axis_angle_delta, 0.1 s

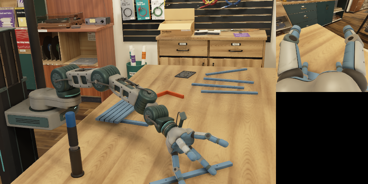R 898 -406 836, 73 -59 -34, -64 -39 -66, 160, tips 0 -94 157, 93 0 158, 0 93 158, -93 0 158. Base. Camera 1007 -1332 1400, -30 90 -32, 95 30 -5

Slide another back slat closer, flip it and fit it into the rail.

position: -1.3 0.6 -0.1; rotation: 0.52 0.86 0.00 1.6; thumb: 0.0 0.1 0.0; index: 0.0 0.0 0.0; middle: 0.0 0.0 0.0; ring: 0.0 0.0 0.0
base: 0.0 0.0 0.0
